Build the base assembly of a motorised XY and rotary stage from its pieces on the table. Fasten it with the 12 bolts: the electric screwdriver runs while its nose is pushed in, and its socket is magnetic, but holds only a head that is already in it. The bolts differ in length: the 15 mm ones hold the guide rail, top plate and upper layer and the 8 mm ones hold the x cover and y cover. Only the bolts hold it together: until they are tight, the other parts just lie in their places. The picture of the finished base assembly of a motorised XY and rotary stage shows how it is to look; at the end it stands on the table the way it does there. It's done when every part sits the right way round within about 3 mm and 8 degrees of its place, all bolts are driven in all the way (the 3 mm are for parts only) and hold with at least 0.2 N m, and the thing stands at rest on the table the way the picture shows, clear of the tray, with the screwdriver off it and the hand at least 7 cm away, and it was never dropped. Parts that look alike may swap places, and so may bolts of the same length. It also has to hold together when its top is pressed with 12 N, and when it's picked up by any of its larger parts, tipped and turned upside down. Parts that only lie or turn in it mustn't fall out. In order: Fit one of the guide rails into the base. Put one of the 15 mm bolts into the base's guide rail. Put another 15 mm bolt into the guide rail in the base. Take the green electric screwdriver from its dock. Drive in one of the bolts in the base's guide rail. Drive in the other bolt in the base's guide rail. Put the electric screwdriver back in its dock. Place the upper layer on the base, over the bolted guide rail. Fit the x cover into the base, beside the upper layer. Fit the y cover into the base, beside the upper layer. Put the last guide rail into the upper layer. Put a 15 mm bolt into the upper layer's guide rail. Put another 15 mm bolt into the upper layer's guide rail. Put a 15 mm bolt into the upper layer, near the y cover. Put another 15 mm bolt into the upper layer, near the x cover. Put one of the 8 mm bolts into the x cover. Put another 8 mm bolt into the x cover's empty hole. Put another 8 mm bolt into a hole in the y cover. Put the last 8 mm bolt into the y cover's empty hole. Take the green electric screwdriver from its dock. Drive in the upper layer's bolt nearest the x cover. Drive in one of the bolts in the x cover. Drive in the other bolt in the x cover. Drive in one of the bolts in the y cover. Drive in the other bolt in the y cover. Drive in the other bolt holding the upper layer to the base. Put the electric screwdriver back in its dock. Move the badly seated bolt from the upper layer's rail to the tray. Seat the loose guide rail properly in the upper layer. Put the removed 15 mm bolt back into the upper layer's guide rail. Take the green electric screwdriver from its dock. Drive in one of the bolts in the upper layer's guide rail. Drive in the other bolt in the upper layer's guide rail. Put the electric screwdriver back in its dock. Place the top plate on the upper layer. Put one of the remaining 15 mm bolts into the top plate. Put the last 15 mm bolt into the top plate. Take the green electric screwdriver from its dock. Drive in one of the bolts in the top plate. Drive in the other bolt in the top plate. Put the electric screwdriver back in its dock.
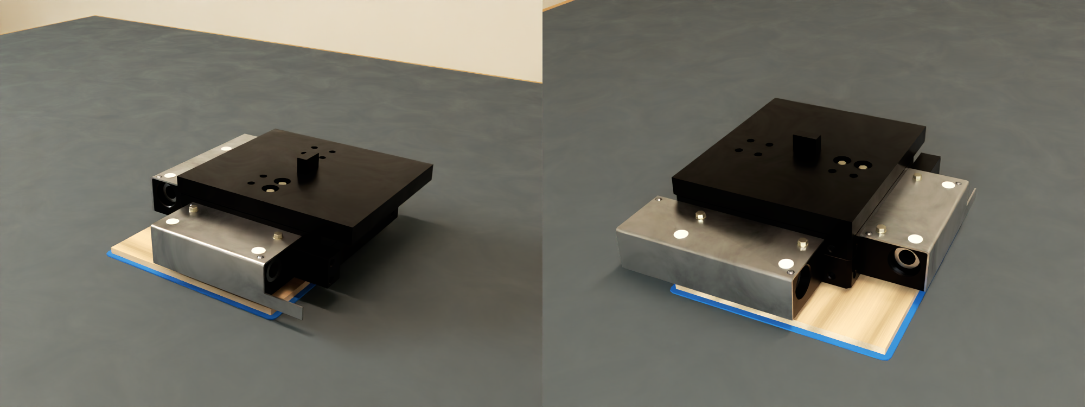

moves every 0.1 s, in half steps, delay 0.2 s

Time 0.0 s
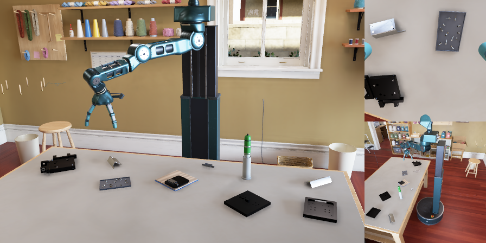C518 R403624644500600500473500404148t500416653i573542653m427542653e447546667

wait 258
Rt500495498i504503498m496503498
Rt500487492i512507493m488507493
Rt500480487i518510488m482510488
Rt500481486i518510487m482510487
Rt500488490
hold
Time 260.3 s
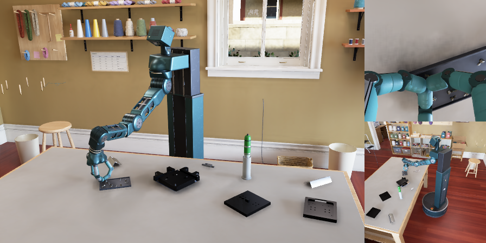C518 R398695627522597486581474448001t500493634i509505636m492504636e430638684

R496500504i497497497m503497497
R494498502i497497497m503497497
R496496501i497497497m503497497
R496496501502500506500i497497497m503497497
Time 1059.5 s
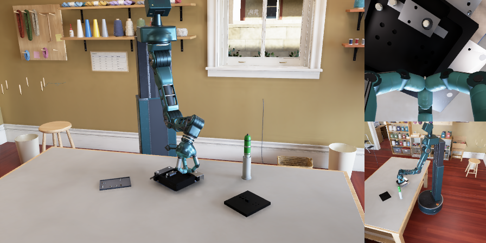C518 R501683621502600501574498567001t500491636i507504636m492504636e485637691

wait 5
R500504500
R500508500
R500508500
hold
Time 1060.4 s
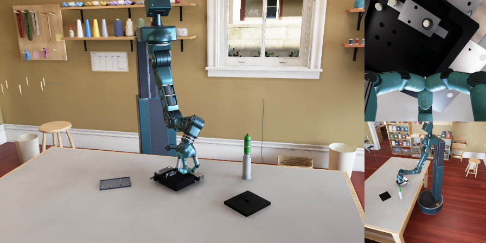C518 R501683621502600502574498567001t500491636i507504636m492504636e485637691

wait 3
R500500500
R500504500
Rt500501499
R500504500
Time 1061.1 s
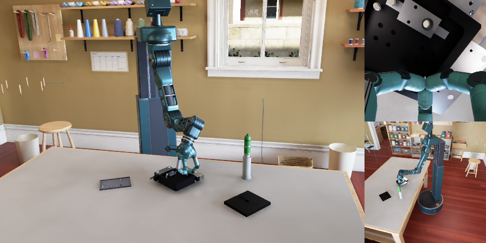C518 R501684621502600501574498567001t500491636i507504636m492504636e485637691

hold
hold
hold
hold
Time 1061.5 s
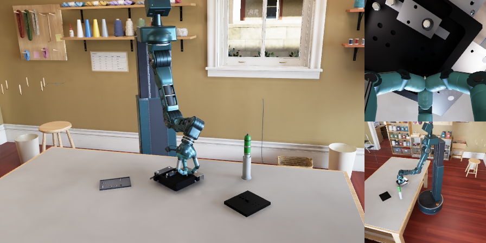C518 R501685621502600501574498567001t500491636i507504636m492504636e485637691

hold
R500504500
hold
hold
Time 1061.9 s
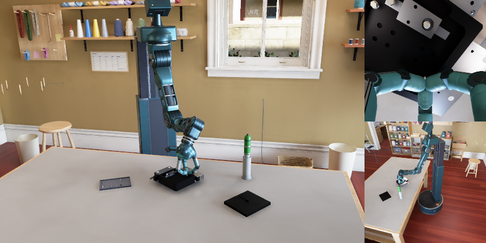C518 R501685621502600501574498567000t500491636i507504636m492504636e485637691

hold
hold
hold
hold
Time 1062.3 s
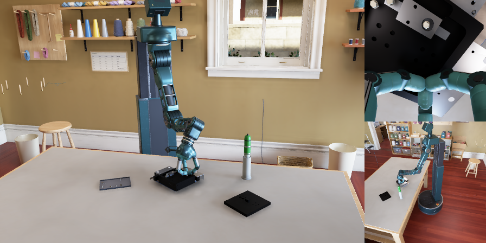C518 R501685621502600501574498567001t500491636i507504636m492504636e485637691

hold
hold
hold
hold
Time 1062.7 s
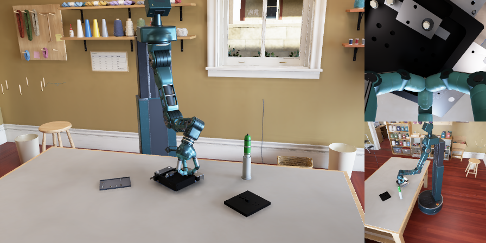C518 R501685621502600502574498567001t500491636i507504636m492504636e485637691

hold
R499500502
Rt500499501i501500500m499500500
R498500499t500498500i502501500m498501500
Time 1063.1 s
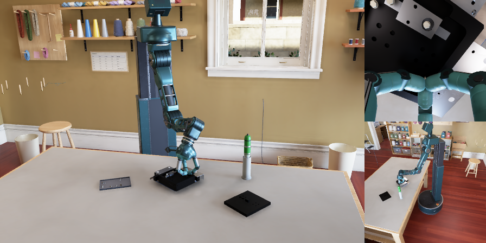C518 R501685621502600502574498567001t500491636i507504636m492504636e485637691

Rt500497501
R501500498
hold
R502500501
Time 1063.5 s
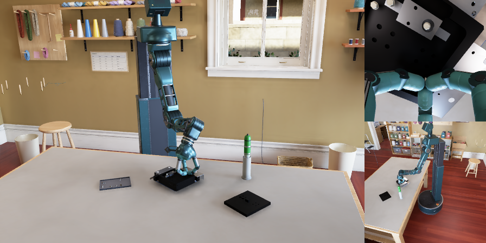C518 R501685621502600502574498567004t500489636i509505636m491505636e485637691

R499500502
hold
hold
Rt500498500i503502501m498501501
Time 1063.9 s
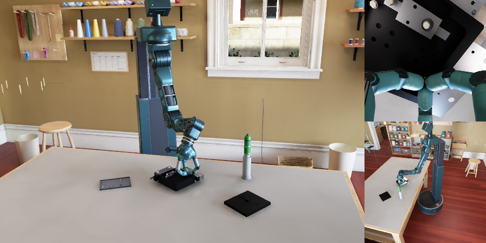C518 R501686621502600501574498567005t500489637i509505636m491505636e485637691

R501498498
Rt500498500m498501500
R500496500i501501500
R500492500t500498500i502501500m497502500
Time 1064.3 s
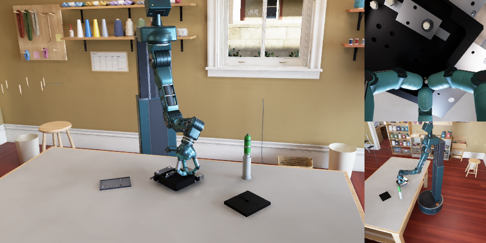C518 R501685621502600501574498567009t500487637i511507637m489506637e485637691

R500488500t500498500
R500486500t500496500i504502500m496502500
R500488500
R500490500
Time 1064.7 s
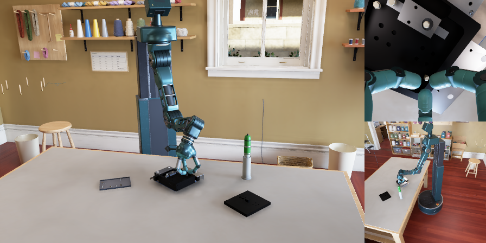C518 R501684621502600501574498567014t500485637i513508637m486508637e485637691

hold
hold
hold
hold
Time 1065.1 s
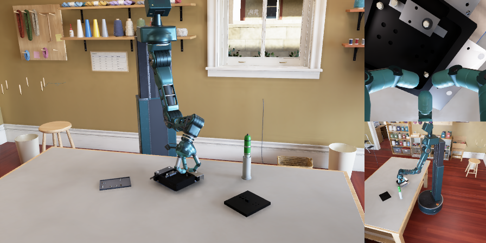C518 R501682621502600501574498567020t500482637i516509637m484509636e485637690

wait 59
R496496501
R483484501499504497500
R463478498497510497500
R432484496495518496500
R406494496496526494500
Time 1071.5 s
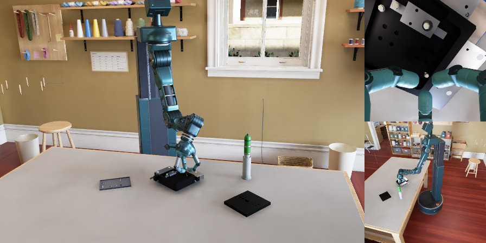C518 R500681621502600501574497567020t500482637i516509637m484509636e485637691

R393498497496530494500
R389500496494530494500
R387502495494530494500
R390506494494530494500
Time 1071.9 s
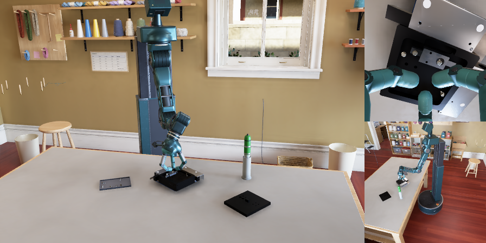C518 R483679620506600497584496554020t500482637i516509637m484509636e478639692

R390510494493530496500
R392516495493530496500
R392520495493530496500
R392520495493530496500
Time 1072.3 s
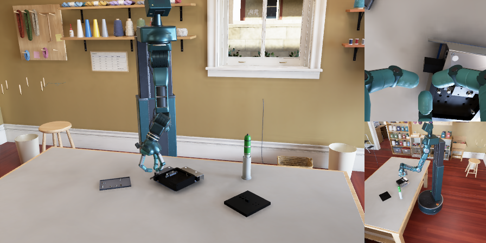C518 R460680619510599491594494535020t500482637i516509637m484509636e469640693

R392522495493530496500
R396522496493530496500
R406526496493528496500
R427530498495522496500
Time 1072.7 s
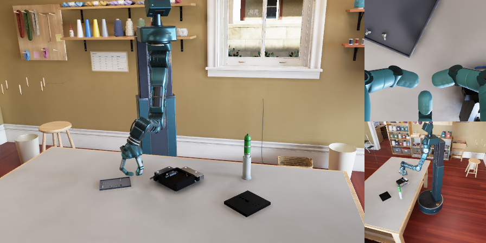C518 R438684618512598484599491514020t500482637i516509637m484509636e462639693

R456532498496512499500
R481530500
R496518501500502500500
hold
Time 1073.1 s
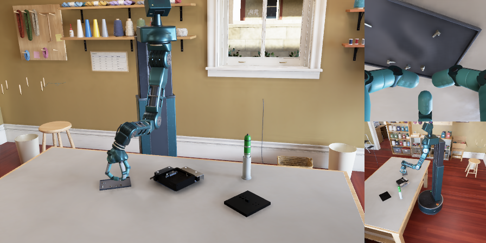C518 R422690617512597479599488500020t500482637i516509637m484509636e456638691

hold
hold
hold
hold
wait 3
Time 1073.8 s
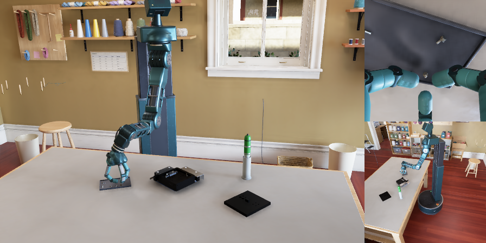C518 R422692617512597479599488499020t500482637i516509637m484509636e456638691

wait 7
Rt500504500i497498500m502499500
R500504500500498500500t500505500i495497500m504498500
R500510500499496502500
R502514501499496502500t500502499i498499498m502499499
R502514501500496500500t500503497i496498496m504498497
R499512502t500503498i496498497m504498497
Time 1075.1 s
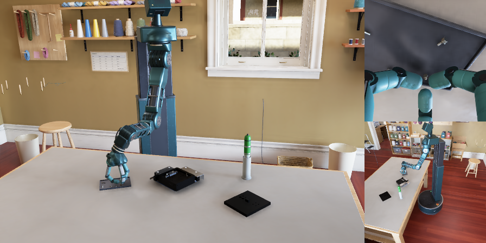C518 R422693617512597479599488501011t500487637i512507637m487507636e456638691

R498510499
R500506500
Rt500498502i503502503m498501503
Ri503502503
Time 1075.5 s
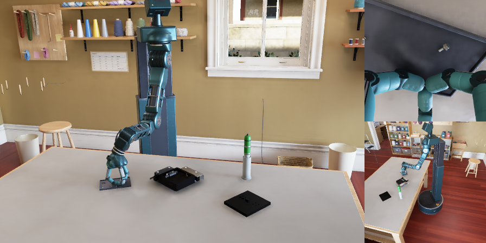C518 R422696617512597479599488502003t500490634i508505634m491505634e456638691

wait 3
R500502500
hold
R500502500
R500504500
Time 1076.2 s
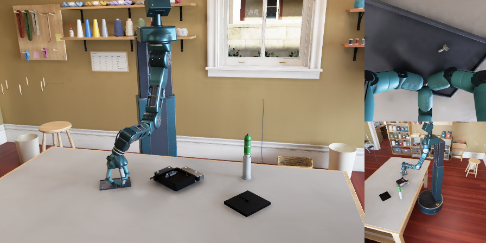C518 R422696617512597479599488502008t500488636i511506636m489506636e456638691

hold
Rt500505500i496498500m504497500
hold
Rm505497500
Rt500499500i501500500m504497500
Rt500501499i498499499m501499499
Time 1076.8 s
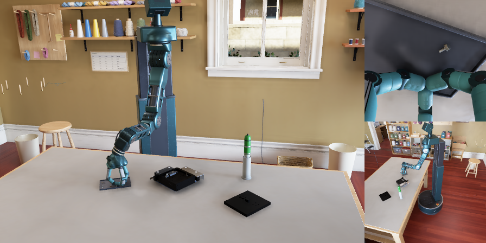C518 R422696617512597479599488502002t500491637i509505636m492505636e456638691

Rt500503498i496497497m503498497
Rt500504498i495497497m503498497
hold
hold
hold
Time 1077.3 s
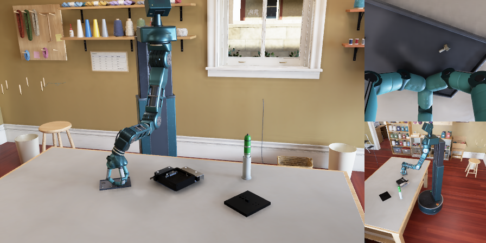C518 R422696617512597479599488502001t500491636i508505636m494504635e456638691

Rm502499499
R502502501
R502498501
R502494501
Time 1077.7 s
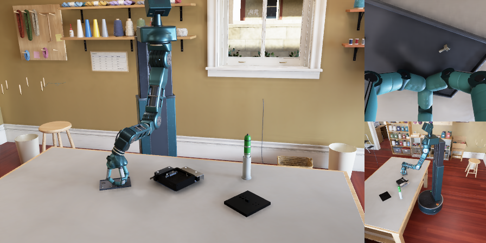C518 R422696617512597479599488502001t500491636i508505636m493504635e456638691

R501490498
R501490498i495498496
hold
R500498500
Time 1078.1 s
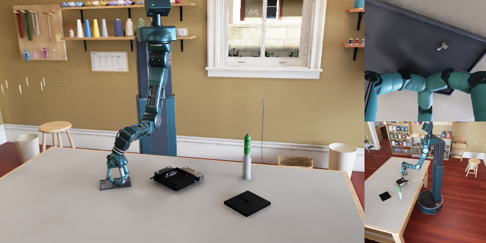C518 R422695617512597479599488502001t500492636i508505637m493504635e456638692

hold
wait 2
Ri495498496
Ri495498496m502499499
R502496501501498503500t500503497i495498496
